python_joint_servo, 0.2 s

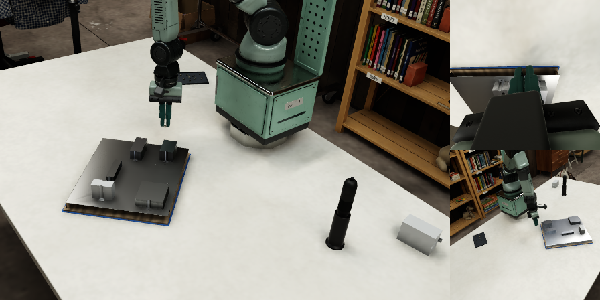R joints 31 42 13 140 45 -5 60, 296 -110 845, 6 7 -100, -82 58 -1, 6. Camera 1040 1032 1687, -54 -62 -57, -78 62 7
arm.servo_j([0.533, 0.730, 0.221, 2.447, 0.780, -0.080, 1.043])
arm.gripper.move(0.006)

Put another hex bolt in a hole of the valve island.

arm.servo_j([0.745, 0.828, 0.512, 2.502, 0.771, -0.264, 1.178])
arm.gripper.move(0.005)
